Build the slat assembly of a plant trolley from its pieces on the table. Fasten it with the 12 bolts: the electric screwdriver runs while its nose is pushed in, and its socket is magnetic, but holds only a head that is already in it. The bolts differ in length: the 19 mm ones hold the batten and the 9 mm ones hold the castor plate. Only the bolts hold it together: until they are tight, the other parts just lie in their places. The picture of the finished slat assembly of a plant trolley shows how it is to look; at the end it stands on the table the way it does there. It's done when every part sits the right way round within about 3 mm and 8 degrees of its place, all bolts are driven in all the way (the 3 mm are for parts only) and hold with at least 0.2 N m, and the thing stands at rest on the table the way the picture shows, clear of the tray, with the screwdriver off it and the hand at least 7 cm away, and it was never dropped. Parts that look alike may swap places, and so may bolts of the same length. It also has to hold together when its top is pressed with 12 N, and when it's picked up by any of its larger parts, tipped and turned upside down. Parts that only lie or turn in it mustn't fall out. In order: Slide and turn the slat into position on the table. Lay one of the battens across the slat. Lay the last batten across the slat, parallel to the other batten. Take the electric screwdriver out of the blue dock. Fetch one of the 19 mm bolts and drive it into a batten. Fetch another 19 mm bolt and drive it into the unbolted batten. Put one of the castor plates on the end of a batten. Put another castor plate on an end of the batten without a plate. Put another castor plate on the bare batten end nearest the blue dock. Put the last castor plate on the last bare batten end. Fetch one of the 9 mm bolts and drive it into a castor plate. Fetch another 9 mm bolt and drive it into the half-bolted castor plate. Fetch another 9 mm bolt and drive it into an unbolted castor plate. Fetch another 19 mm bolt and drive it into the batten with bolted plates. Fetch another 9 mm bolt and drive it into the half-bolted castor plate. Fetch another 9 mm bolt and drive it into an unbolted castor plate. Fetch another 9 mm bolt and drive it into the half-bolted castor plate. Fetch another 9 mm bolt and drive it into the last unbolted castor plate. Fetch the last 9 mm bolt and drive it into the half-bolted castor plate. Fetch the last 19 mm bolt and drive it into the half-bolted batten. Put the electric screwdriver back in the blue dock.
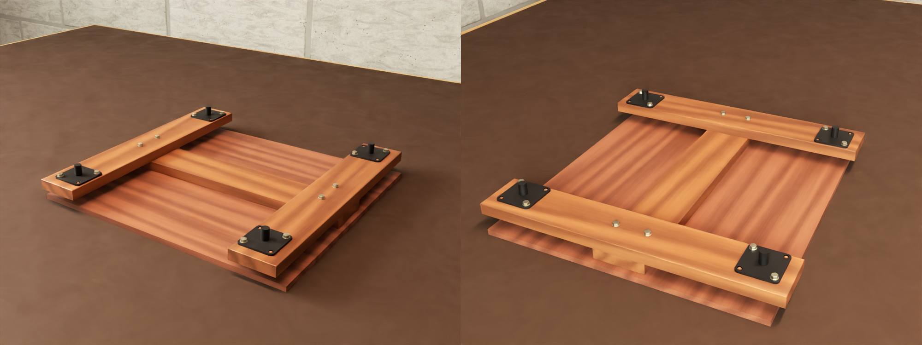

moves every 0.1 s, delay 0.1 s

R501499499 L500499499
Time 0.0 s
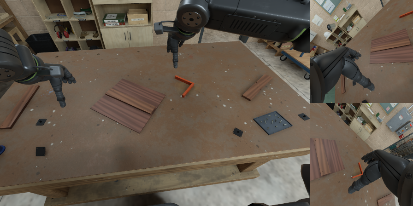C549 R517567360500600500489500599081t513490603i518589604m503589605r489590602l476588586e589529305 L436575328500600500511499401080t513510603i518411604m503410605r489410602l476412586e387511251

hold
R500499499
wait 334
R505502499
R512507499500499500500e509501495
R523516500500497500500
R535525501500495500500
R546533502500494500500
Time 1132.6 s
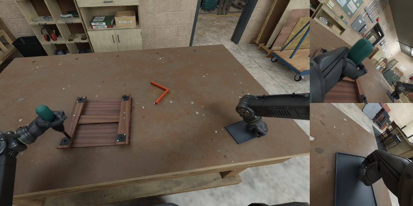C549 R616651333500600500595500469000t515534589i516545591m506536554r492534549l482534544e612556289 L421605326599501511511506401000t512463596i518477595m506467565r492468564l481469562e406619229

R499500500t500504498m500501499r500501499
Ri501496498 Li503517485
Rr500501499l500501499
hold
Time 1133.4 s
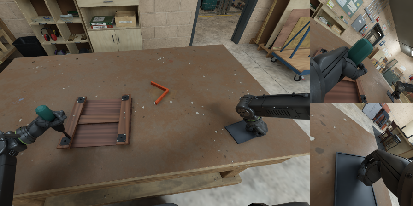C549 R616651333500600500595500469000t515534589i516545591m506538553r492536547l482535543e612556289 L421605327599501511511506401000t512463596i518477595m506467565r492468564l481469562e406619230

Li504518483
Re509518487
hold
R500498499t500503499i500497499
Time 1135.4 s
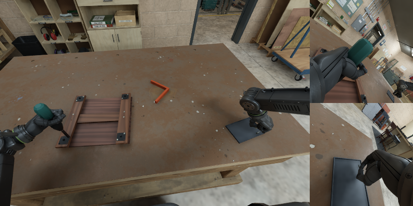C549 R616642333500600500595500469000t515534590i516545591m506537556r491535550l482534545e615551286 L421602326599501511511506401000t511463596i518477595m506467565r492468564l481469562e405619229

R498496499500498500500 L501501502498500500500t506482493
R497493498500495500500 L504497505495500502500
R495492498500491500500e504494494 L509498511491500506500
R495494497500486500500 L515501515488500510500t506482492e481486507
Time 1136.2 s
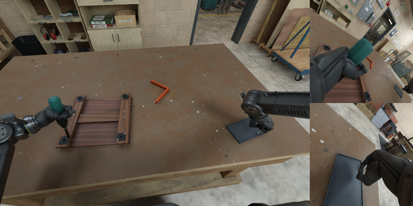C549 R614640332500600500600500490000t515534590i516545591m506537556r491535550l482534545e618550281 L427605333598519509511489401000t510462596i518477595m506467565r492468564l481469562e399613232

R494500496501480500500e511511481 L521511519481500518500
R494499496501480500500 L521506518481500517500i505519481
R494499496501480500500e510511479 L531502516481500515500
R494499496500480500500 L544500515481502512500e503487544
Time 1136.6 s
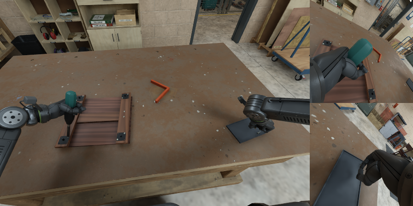C549 R612639331500600500599500512000t515534590i516545591m506537556r491535550l482534545e621552275 L434609339593538502513472405000t510462596i518477595m506467565r492468564l481469562e392606240

R494499496500479500500e509510480 L558501514481504509500i504518483e510489549
R494499496500479500500 L566501514481505507500e512484552
R495500495500480500500 L570506512481506506500e513483554
R494499496501480500500 L571509510482506505500i505519482e516481555
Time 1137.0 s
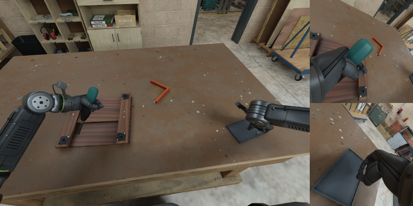C549 R610639331500600500594500534000t515534590i516545591m506537556r491535550l482534545e623555269 L452611343589545489512454412000t510462596i518477595m506467565r492468564l481469562e394603255

R492498496501480501500e506506481 L570512510482506504500e520480555
R489498496500480501500 L569513511482506504500i505519481e527480556
R486499494500480500500t500502499 L568514510482506504500e533480555
R484499493500480500500 L568515508482507504500e538480553
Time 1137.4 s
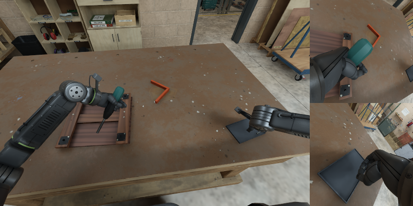C549 R607639330500600500585500553000t515534590i516545591m506537556r491535550l482534545e625557263 L474615346586544474509437423000t510462596i518477595m506467565r492468564l481469562e400598271

R480499492501479500500 L568517505482507505500i504518483e543480549
R478498491501479500500 L568518503482506505500e549480546
R475498490500479500500 L568520502483506505500t507483493e555482542
R473498490500480501500 L567521502483506504500i505519481e561482538
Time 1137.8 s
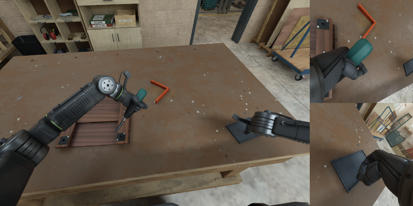C549 R601639328500600500570499571000t515534590i516545591m506537556r491535550l482534545e626557259 L495621347582540459506423436000t510462596i518477595m506467565r492468564l481469562e412592287

R471498489500480501500 L564523502484506504500t508483493e566482533
R470498489500480501500 L561522501485505504500e569481528
R471499489500479500500 L550518500488504503500i504518483e562482521
R472499490500479500500 L537512500491503503500
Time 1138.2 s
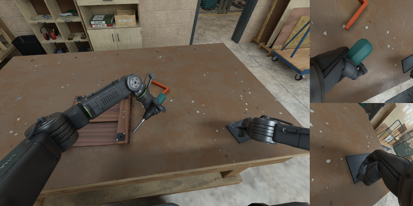C549 R592639325500600500553500585000t515534590i516545591m506537556r491535550l482534545e627558257 L515629347577534446505413451000t511462596i518477594m506467565r492468564l481469562e432587298

R472499490500479500500 L522506500
R471498490500480500500 L511502500i505519482
R471498490500480501500
R470497490500480501500 Li505519481
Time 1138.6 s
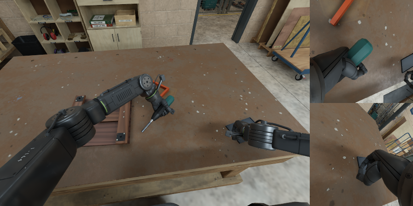C549 R583639322500600500533500594000t515534590i516545591m506537556r491535550l482534545e627558256 L522631347575532442505410456000t511462596i518476595m506467565r492468564l481469562e444584301

R470497490500480501500
R469497491500479500500
R468498491500479500500 Li504518482
R467499492500479500500 Li504518483
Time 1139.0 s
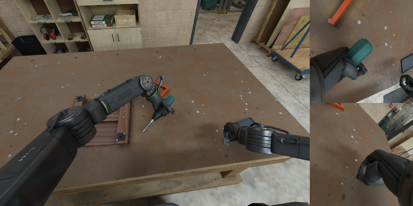C549 R574638320500600500511500599000t515534590i516545591m506537556r491535550l482534545e627558257 L523631347575532443505410456000t511462596i518477594m506467565r492468564l481469562e445584301

R465499492500480500500
R464498493500480501500
R464498493500480501500 Li504519481
R465498493500480501500e494505517
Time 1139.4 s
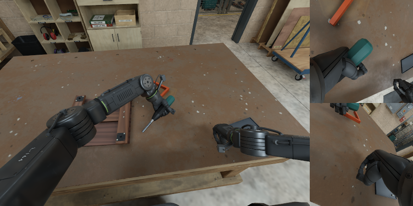C549 R563638318500600500489500599000t515534590i516545591m506537556r491535550l482534545e625558261 L523631347575532443505410456000t511462596i518477595m506467565r492468564l481469562e445584301

R465499493500479500500
R464500492500479500500 Li504518482
R462499492501479500500 Lt508482493i504518483
R461498492500480501500 L499498498
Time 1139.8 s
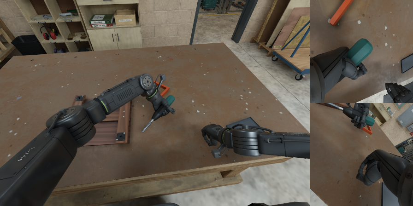C549 R552637316500600500467500594000t515534590i516545591m506537556r491535550l482534545e624559267 L523631347575532443505410456000t511462596i518477594m506467565r492468564l481469562e445584301

R457498494500480501500
R452499496500480500500 Li505519481
R447501499500481500500 Lt509482492
R444502501500482500500
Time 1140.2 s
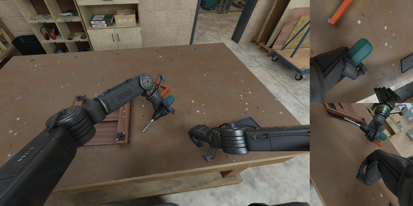C549 R539637314500600500447500585000t515534590i516545591m506537556r491535550l482534545e619560277 L523631347575532443505410456000t511463597i518477595m506467565r492468564l481469562e445584301

R443502503500484500500 Li504518483
R443501504500485500500
R444502504500487500500
R445503505500488500500 Li504519482
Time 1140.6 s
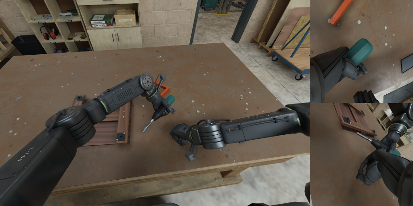C549 R521638316501600500433501574000t515534590i516545591m506537556r491535550l482534545e608563293 L523631347575532443505410456000t511462596i518477595m506467565r492468564l481469562e445584301

R453503504500490500500
R463502503500492501500e467501523
R476500501500494501500 Li505520481
hold
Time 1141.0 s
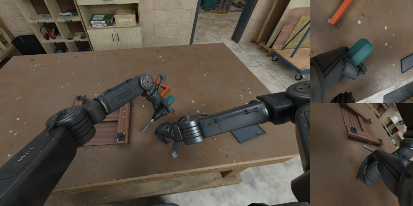C549 R508639317501600499425501567000t515534590i516545591m506537556r491535550l482534545e595565303 L523631347575532443505410456000t511462596i518476595m506467565r492468564l481469562e445584300

Lt509483493
Li505520480
hold
hold
Lt509482493i504519482
hold
hold
Lt509482492i505520480
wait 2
R498499498 Li504519481
R492494497 Li504519482
